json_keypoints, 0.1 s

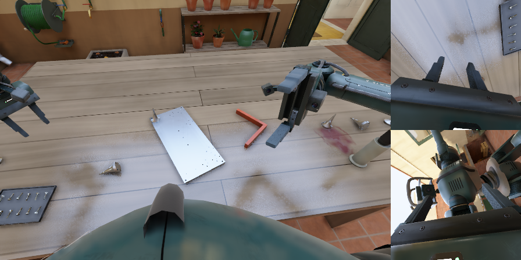R 309 -190 264, -64 77 6, -18 -8 -98, 110. L 512 423 109, 0 0 -100, -79 62 0, 50. Base. Camera 107 -10 484, 66 -8 -75, -13 -99 0
{"right": {"points": [385.9, -282.5, 257.4, 321.3, -185.1, 327.9, 297.6, -195.4, 200.5]}, "left": {"points": [512.0, 423.1, 229.3, 484.5, 444.3, 109.2, 539.5, 401.0, 109.4]}, "base": [0.0, 0.0, 0.000]}

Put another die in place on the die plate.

{"right": {"points": [386.0, -282.5, 257.3, 321.4, -185.2, 327.9, 297.6, -195.4, 200.5]}, "left": {"points": [501.6, 476.0, 227.3, 470.9, 492.3, 107.2, 532.3, 458.7, 107.4]}, "base": [-0.1, 0.2, 0.000]}
